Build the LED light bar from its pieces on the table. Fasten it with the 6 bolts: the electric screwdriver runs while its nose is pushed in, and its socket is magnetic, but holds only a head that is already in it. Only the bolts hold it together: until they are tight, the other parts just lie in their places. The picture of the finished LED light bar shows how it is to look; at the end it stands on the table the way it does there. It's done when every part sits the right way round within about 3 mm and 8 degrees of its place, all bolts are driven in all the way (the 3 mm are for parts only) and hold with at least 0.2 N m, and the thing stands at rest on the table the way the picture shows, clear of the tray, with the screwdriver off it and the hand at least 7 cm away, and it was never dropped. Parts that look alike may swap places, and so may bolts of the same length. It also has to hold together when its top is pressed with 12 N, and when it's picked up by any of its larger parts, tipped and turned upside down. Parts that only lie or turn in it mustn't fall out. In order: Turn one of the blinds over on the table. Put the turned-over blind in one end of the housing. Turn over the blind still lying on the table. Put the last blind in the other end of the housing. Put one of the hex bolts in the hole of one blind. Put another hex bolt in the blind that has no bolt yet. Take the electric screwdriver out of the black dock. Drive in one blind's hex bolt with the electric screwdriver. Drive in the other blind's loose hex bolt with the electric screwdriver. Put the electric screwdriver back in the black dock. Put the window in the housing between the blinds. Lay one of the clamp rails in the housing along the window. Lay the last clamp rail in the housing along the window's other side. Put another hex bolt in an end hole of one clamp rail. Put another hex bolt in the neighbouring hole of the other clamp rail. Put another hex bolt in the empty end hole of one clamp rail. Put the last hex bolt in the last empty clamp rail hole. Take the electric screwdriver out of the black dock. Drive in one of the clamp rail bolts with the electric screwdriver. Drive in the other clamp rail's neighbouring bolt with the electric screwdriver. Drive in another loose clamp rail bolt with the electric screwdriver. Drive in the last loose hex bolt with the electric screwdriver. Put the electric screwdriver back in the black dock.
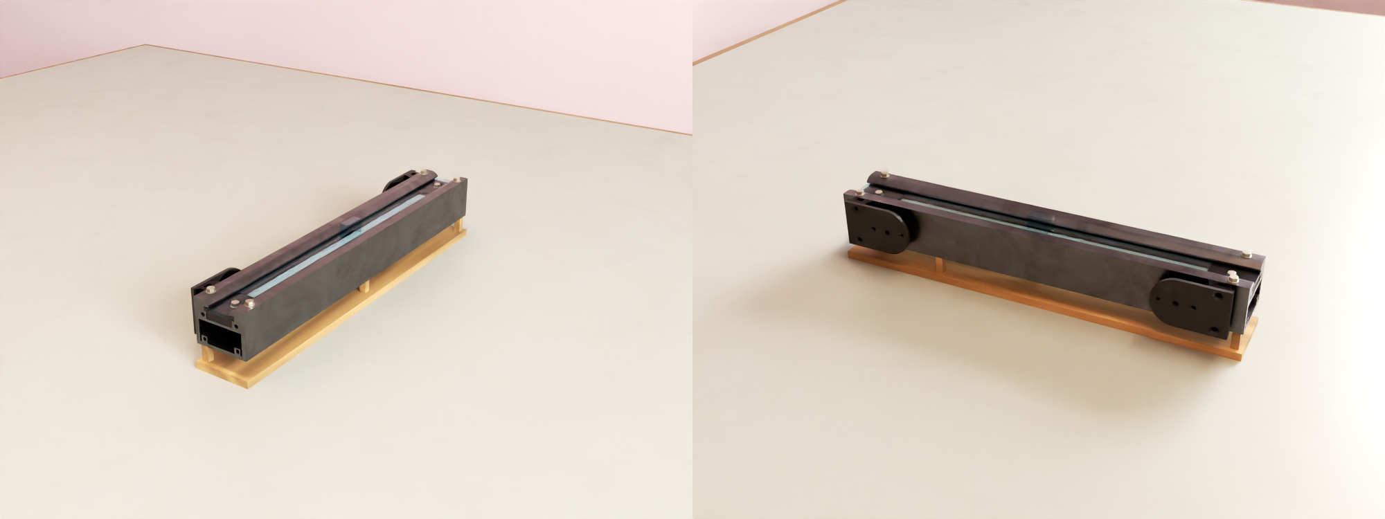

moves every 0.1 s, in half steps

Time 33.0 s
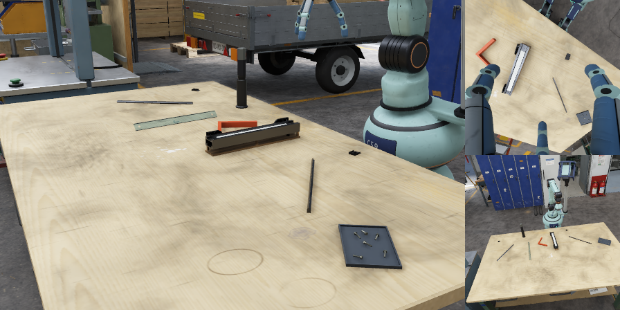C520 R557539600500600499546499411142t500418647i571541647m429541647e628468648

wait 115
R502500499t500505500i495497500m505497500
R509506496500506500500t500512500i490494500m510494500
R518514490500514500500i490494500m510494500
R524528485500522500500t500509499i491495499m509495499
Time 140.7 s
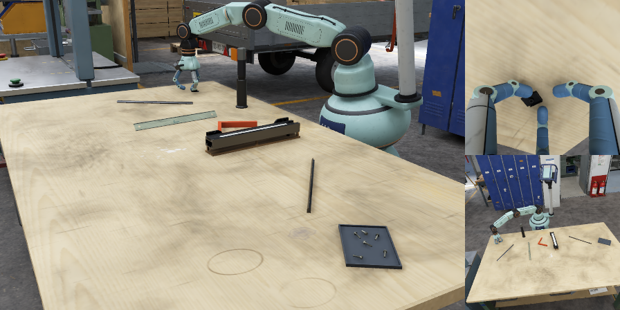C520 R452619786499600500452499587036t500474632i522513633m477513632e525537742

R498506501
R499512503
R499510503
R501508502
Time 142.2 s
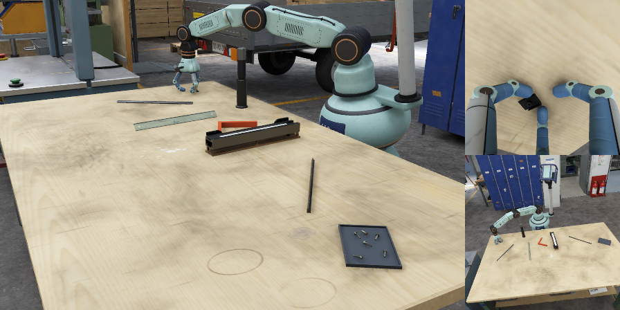C520 R452622787499600500452499588036t500474632i522513633m477513632e525539742

R497496499
hold
R500498500
hold
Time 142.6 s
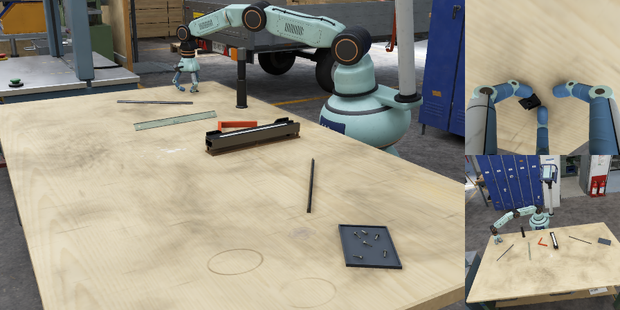C520 R452621787499600500452499587036t500474632i522513633m477513632e525539742

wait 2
Rt500506500i496497500m504498500
hold
Ri496497500m504498500
Rt500503500i496498500m504498500
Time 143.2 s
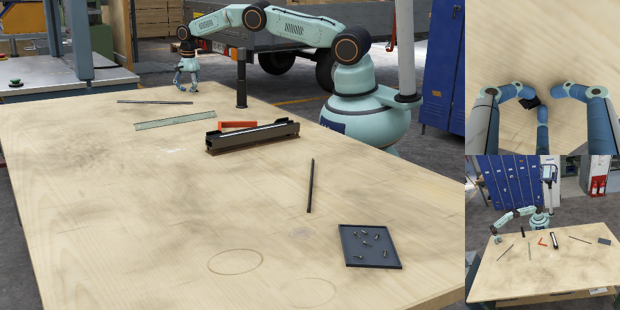C520 R452621787499600500452499587027t500480632i519511633m481511632e525539742

Ri496498500m504498500
Rt500502500m504498500
Rt500500499i498499498m502498498
Rt500501498i498499498m503497497
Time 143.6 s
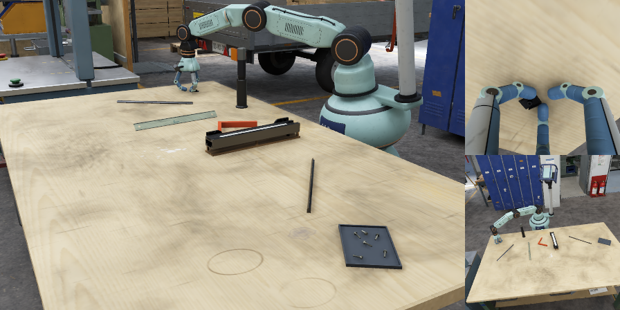C520 R452621787499600500452499588022t500480633i515509632m483511633e525539742

Rt500503498i497498498m504496497
hold
Rm503496499
hold
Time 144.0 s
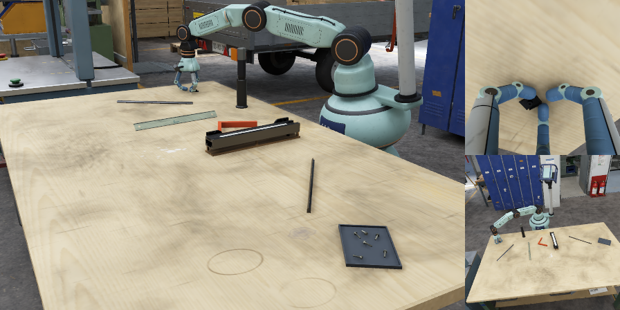C520 R452621787499600500452499587020t500480632i512507630m484511633e525539742

hold
hold
R500500500
R500498500
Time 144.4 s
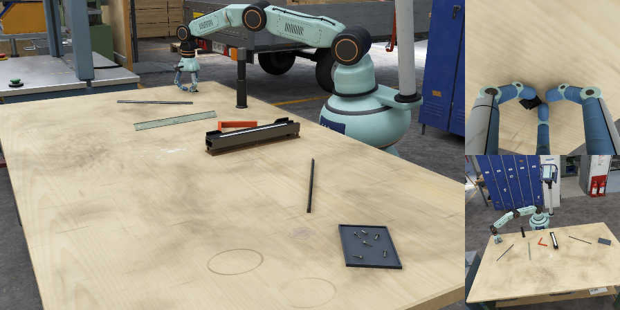C520 R452621787499600500452499588020t500480632i512507630m484511633e525539742

R500494500m502495497
R502490499
R502488499
R502488499
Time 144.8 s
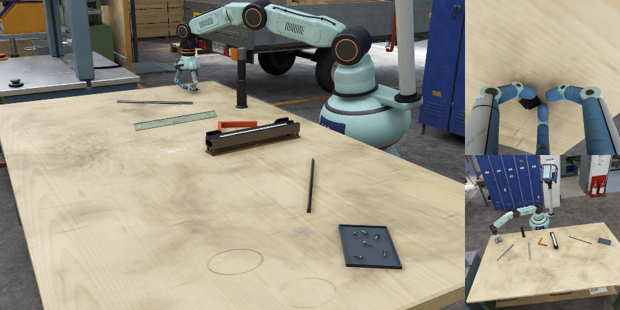C520 R452619786499600500452499587020t500480633i512507630m483511633e525537742

R500490500
R500494500
hold
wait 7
Rm502495498
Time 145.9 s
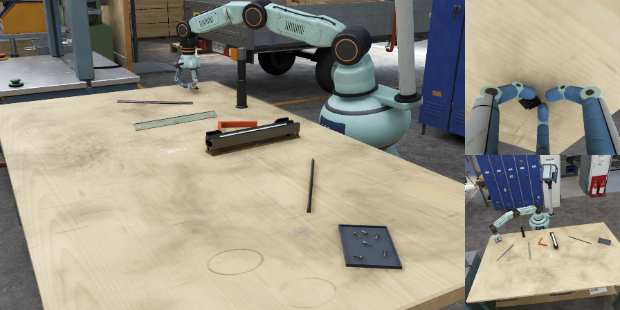C520 R452618786499600500452499587020t500480633i512507630m483511633e525537742

hold
hold
hold
hold
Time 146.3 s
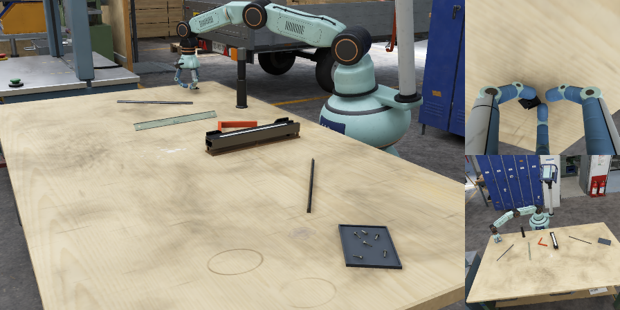C520 R452618786499600500452499587020t500480633i512507630m482510633e525537742

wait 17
Rm503495497
Rt500503499
hold
hold
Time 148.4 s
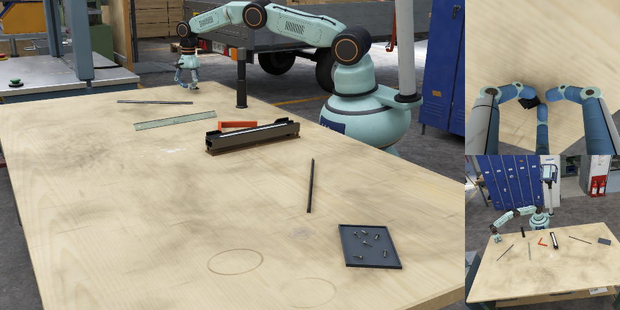C520 R452618786499600500452499587020t500480633i512507630m482510633e525537742

hold
R501496502497498503500m503496498
R501490502491492510500
R503484501483486521500
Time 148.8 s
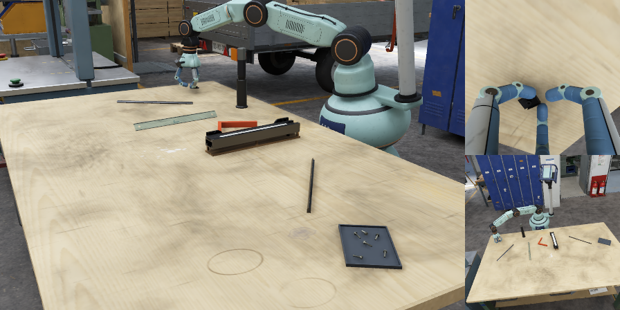C520 R452616786493600496448500585020t500480633i512507630m482510633e526535743

R507480501473478533500t500503498
R508474503470474541500
R508470503470472546500
R508468503471472549500
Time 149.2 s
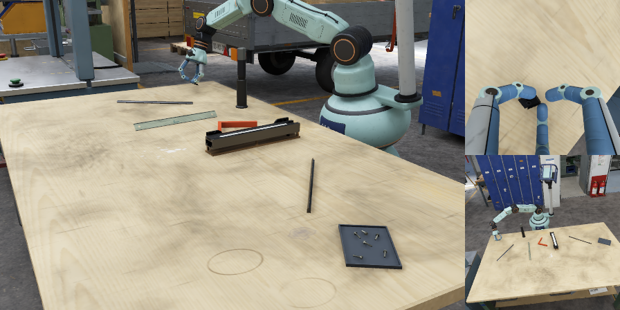C520 R453610786467590472432499574020t500480633i512507630m482510633e533526748

R510470502474474550500
R509474501475476552500
R511480500475478554500
R511490500478482555500
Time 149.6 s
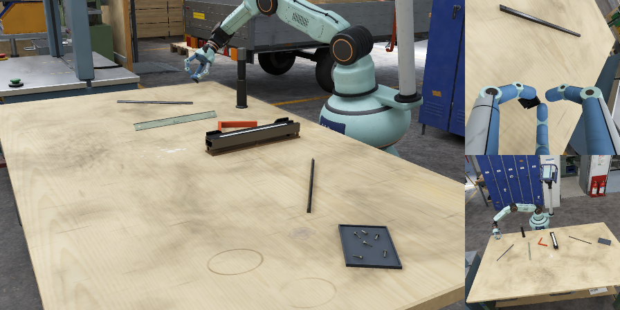C520 R454605786443566450424482563020t500480633i512507630m482510633e539525756

R511500500481484556500
R508510499481484558500
R507516501481486558500
R507522501484490553500
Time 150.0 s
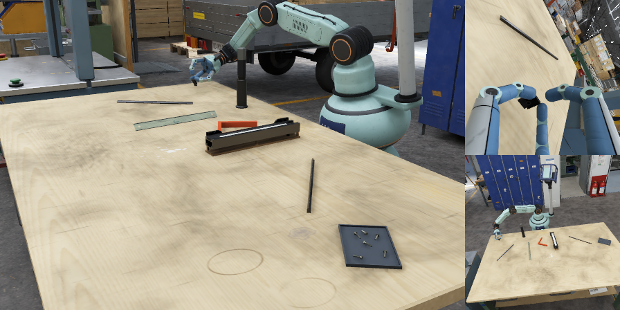C520 R456606786429531437430459559020t500480633i512507630m482509633e542536765

R504522498488494542500t500503498
R501520497492496527500
R501518497497498512500
R501516497
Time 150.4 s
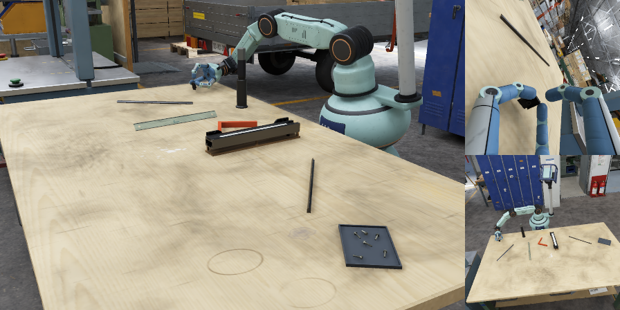C520 R456609785427516434436450559020t500481633i512507630m482510633e542548768

R502514499498500501500
R503510503
R504508505
R506506504
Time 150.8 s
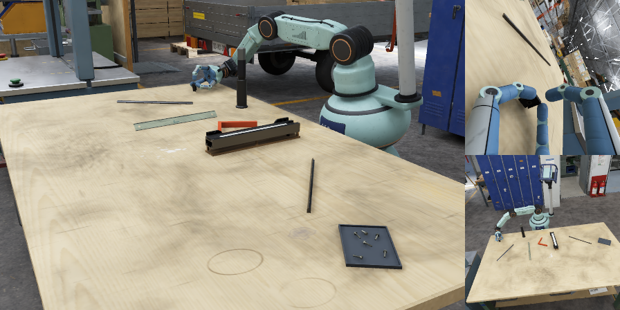C520 R457611786426516434436451559020t500481632i512507630m483510633e542550769

R507504506
R507504506
R507504506
R508504508
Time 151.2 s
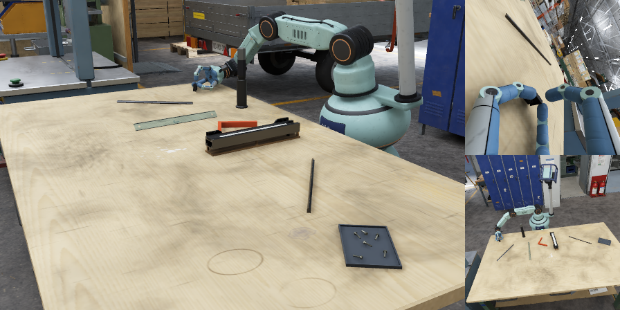C520 R458612787426516434436451559020t500481632i512507630m483510633e543551770

R507502506t500502499
R507500506
R507500506
R507502506
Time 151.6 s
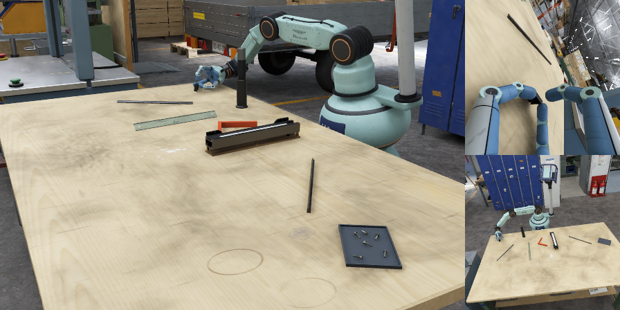C520 R460612788426516434436451559020t500481633i512507630m483510633e544551770

R505504507
R505504507
R507504506
R507504506
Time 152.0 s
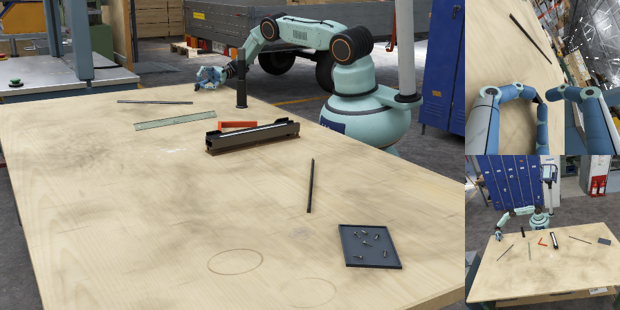C520 R461613790426516434436451559020t500480633i512507630m483510633e545552771

R508504508
R508502508
R507502506
R504502505m503496497
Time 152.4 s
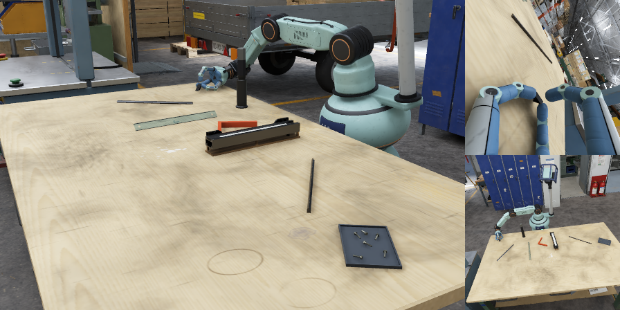C520 R463613791426516434436451559020t500480633i512507630m483510633e545553772

hold
hold
hold
Rm503496498
hold
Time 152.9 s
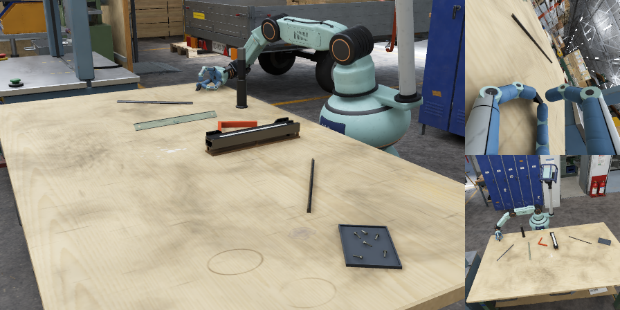C520 R463613791426516434436451559020t500480633i512507630m483510633e546553772

Rt500502499m502498499
Rt500501500m500499500
Rt500498500i502501500m498501500
Rt500496500i504502500m496502500
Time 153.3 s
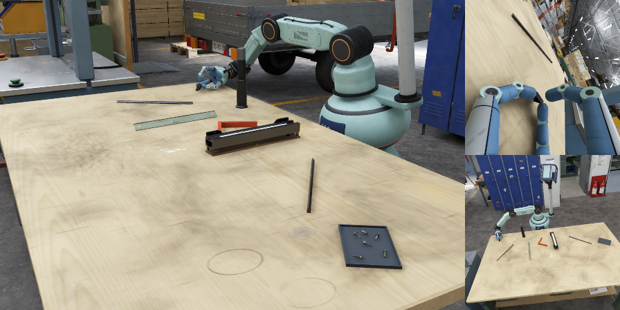C520 R463613791426516434436451559020t500480633i512507630m483510633e546553772

Rt500493501i507504501m494503500
Rt500494500i507504501m494503500
R502502499t500495500i506504502m495502500
hold
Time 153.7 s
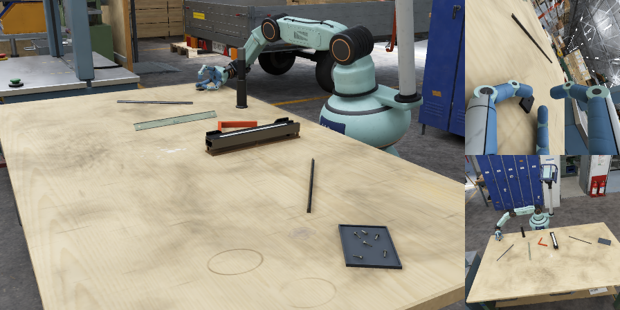C520 R463613791426516434436451559033t500474633i520511631m478513633e546553772

Rm497501500
Rt500498500
Rt500499500
Rm498500500
Rt500501500i499500500m500499500
Rt500504498i496498498m504497498
R500502500t500506498i494496497m506496497
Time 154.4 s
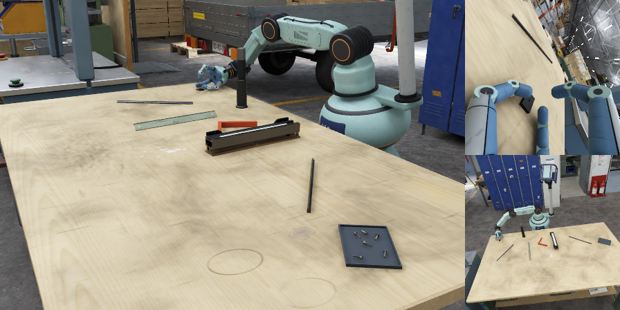C520 R463613791427516434436451559032t500475632i519511631m479513632e546553772

R500492500t500506498i494496497m506495497
R500482500t500503499i497498498m504497498
R502476499502500499500t500497502i505503503m497502503
R500478500504500494500t500495502i507504503m495503503
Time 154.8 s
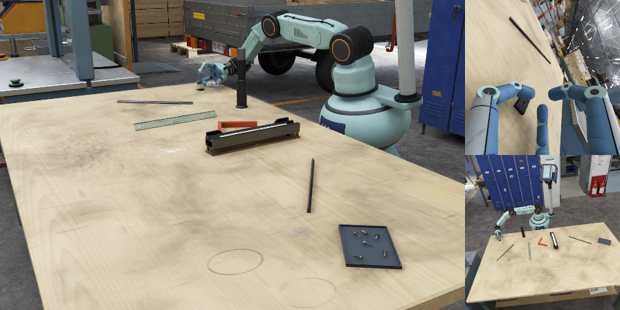C520 R463610791427517434436451559027t500478632i518510631m481511631e546549772

R498484501514502481500t500495502
R499490503523502466500
R499494503529502457500
R498498505534502453500
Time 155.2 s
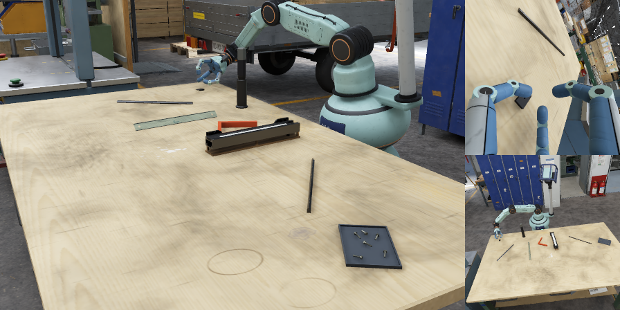C520 R463609792434546441425459552035t500474633i522513632m478513632e545536768

R498500505538502451500
R498502505538504451500
R498504505536506452500
R497504503536506452500
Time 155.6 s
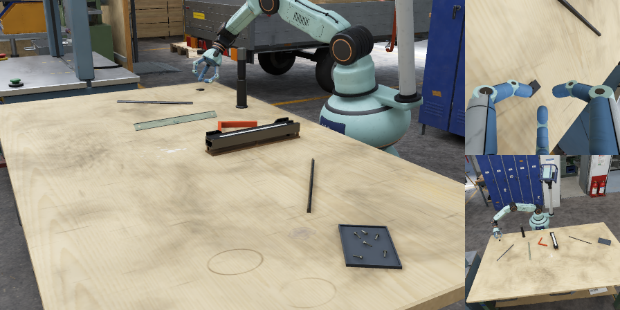C520 R464611794455580460415475546036t500474633i522513632m478513632e542525759

R497504503538506451500
R496506502538506453500
R494506501539506455500
R494506501537506456500
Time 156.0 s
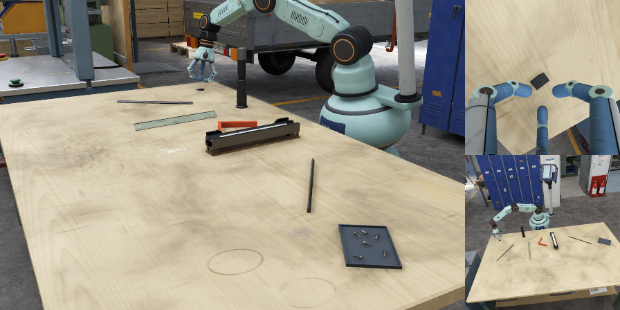C520 R463612795484598487411492545036t500474633i522513632m478513632e536522749

R496504502531506465500
R498504501522506475500
R500504500
R500502500503500497500
